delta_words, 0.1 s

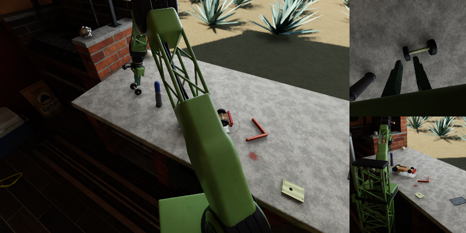R -261 653 890, -16 98 -10, -56 -1 83, 26. Base. Head -8 48. Camera 740, 0 74 67, 100 0 0

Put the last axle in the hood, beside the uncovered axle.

R down 16 tipaway 0 B500500500 E501500
